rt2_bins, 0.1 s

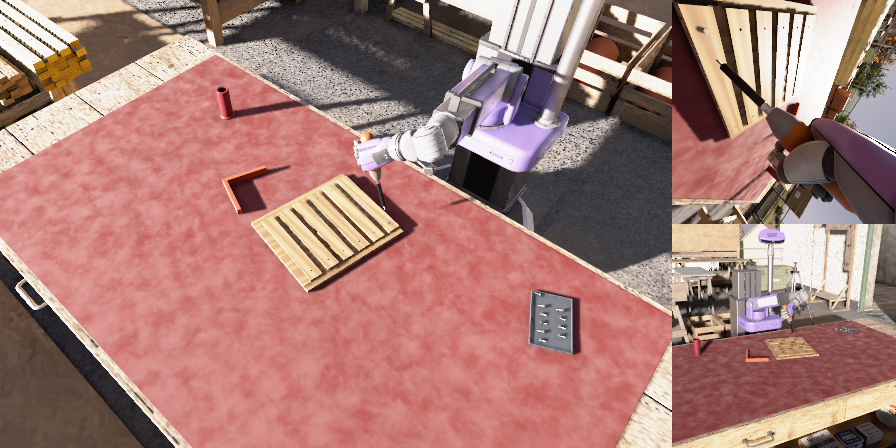R 583 -89 171, -49 -77 -41, 86 -36 -36, 0, tips 36 65 102, 19 31 73, 6 29 74, -8 26 69, -20 27 70. Base. Camera 1391 502 1092, -48 -41 -77, -64 77 0

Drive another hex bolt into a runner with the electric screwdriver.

0 126 111 127 126 131 121 255 128 128 128 128 128 128 128 128 128 128 128 128 128 128 128 128 128 128
